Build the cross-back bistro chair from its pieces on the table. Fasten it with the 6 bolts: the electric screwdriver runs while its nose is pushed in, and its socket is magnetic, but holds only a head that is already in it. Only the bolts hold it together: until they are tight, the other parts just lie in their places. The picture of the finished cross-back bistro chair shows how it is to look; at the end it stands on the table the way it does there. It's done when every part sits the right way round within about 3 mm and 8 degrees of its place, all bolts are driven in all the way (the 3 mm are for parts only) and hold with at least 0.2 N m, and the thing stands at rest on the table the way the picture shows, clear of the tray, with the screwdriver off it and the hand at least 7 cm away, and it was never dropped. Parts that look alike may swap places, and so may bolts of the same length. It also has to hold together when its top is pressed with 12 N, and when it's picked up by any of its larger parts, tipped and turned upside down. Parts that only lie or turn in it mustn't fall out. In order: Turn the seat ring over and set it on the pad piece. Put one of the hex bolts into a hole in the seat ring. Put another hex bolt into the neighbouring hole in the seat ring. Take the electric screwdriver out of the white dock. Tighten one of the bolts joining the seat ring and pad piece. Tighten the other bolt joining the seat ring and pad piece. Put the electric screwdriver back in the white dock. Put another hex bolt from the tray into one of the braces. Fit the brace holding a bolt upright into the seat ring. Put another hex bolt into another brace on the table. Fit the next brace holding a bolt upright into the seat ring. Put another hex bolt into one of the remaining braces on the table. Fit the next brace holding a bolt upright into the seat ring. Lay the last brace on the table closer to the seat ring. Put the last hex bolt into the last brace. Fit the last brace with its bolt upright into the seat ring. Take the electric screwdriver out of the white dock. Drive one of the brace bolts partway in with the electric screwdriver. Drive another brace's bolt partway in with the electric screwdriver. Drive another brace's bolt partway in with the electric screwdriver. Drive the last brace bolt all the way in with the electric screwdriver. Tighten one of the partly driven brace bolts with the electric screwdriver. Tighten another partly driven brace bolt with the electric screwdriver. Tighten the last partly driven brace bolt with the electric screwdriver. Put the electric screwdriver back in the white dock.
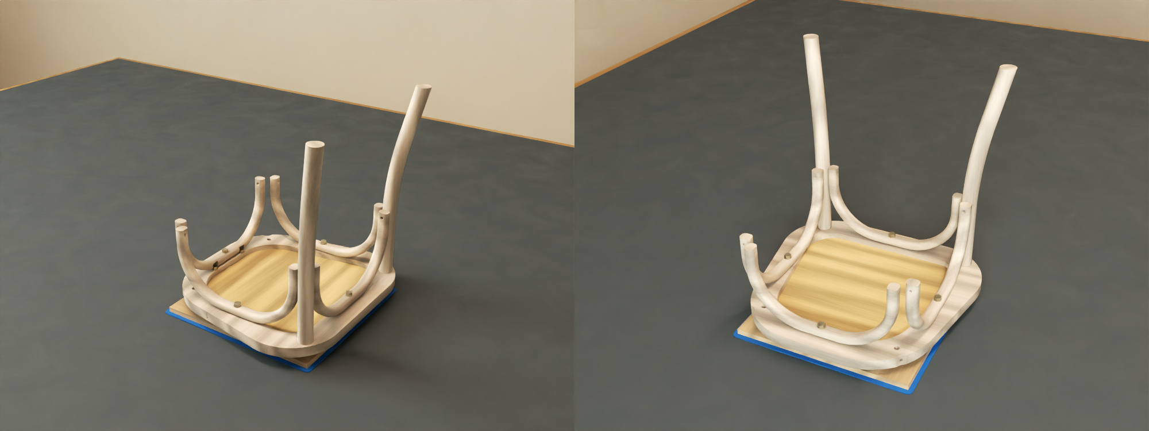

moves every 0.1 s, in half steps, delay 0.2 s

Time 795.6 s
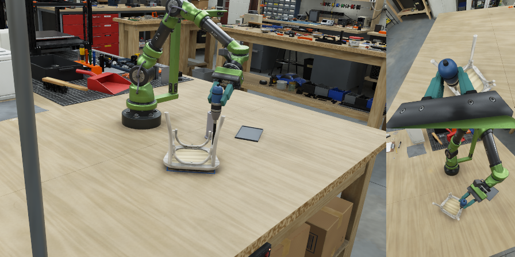C521 R523592554463559428411500546035e486525636

hold
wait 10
R495498503
R485498512500502500500
R472498526500510500500
R457500540500518500500
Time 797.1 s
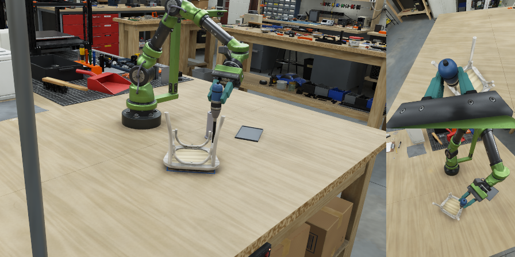C521 R523590555463559428411500546035e485525636

R446502547500524500500
R439506551500528500500
R444512546500526500500
R454516537501520502500
R470520527501512502500
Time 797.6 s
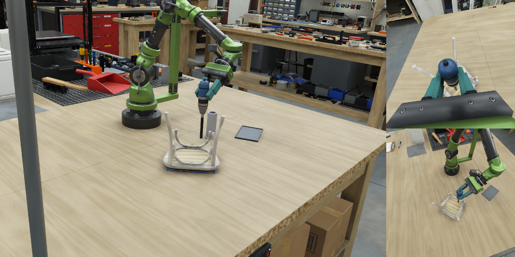C521 R513591564454559434418501558035e479522639

R485522514500506500500
R497518505
hold
R500502500
hold
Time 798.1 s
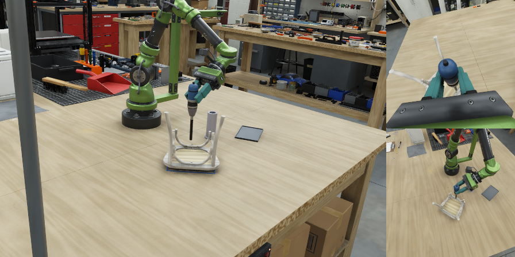C521 R504596571445559441427500568035e478522640

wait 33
R502500501
R505504505
R506506507
R505506505
R505508505
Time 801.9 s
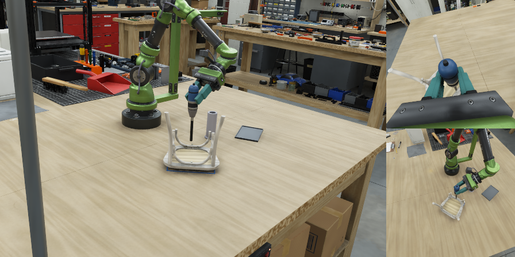C521 R504597571445559441427500568035e479522640

R503506503
R501504502
hold
hold
hold
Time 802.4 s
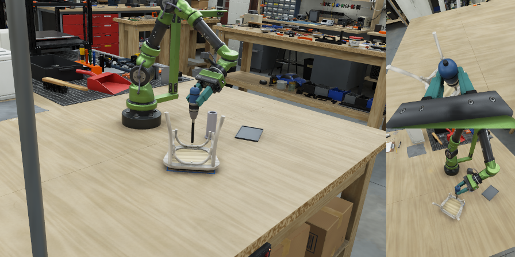C521 R505599573445559441427500568035e480522640

hold
hold
hold
hold
hold
hold
hold
R502500499
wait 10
R500502500
R498508501
hold
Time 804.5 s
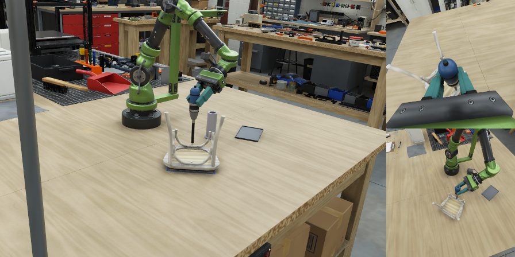C521 R505600573445559441427500568035e481522640

R501502502
hold
hold
hold
hold
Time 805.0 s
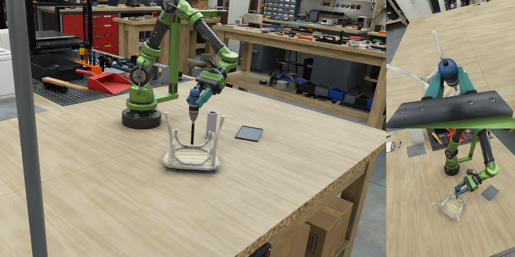C521 R505601573445559441427500568035e481523639

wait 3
R500500500
R500496500
R500494500
hold
R501498502
hold
hold
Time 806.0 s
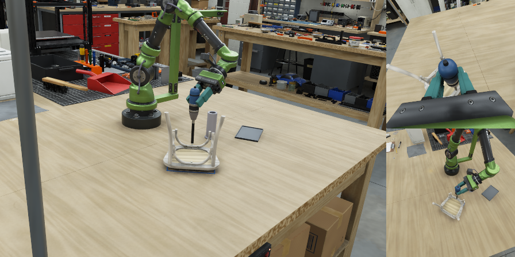C521 R505600573445560441427500568035e481522640

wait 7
R500496500
R499494498
hold
hold
hold
hold
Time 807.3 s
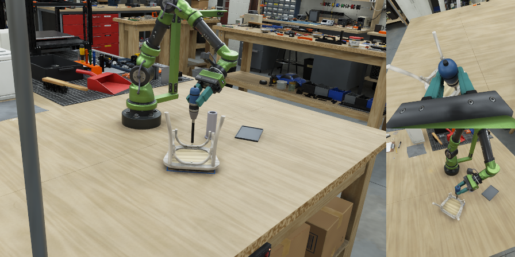C521 R505599573445560441427500568035e481522640

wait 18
R502500499
hold
hold
hold
hold
hold
hold
hold
hold
hold
R500502500
R500506500
R498506501
hold
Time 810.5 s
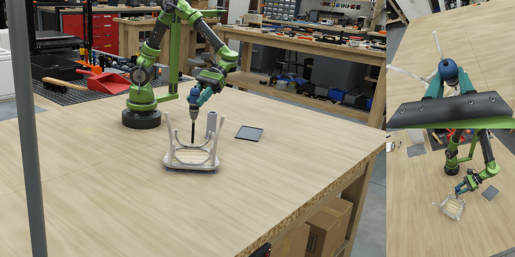C521 R505600573445559441427500568035e481523639

R500500500
hold
hold
hold
hold
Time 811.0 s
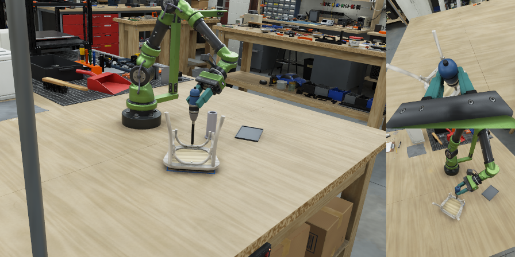C521 R505601573445559441427500568035e481523639

hold
hold
hold
hold
R500502500
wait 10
R500504500
R500506500
hold
hold
